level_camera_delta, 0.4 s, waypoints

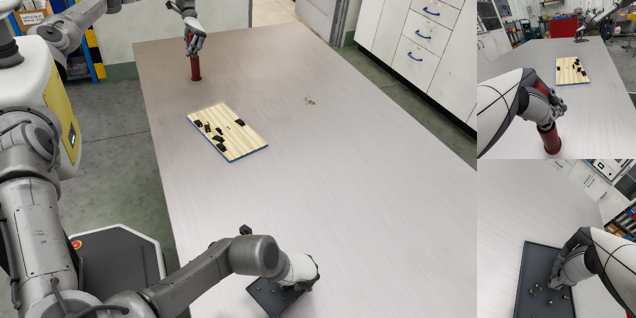R 130 788 421, -1 100 4, 97 0 25, 0, tips 19 45 122, 20 57 123, 7 48 70, -11 46 62. L -206 662 1385, -26 87 -41, -75 9 66, 0, tips 18 -50 133, 27 -53 135, 6 -47 130, -12 -47 60. Base. Camera 794, 0 67 74, 100 0 0

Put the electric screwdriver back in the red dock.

R500501500t498504499i500497499m500500500r500499500 L499502501500499501536t494532502i500471502m502467505r501502507
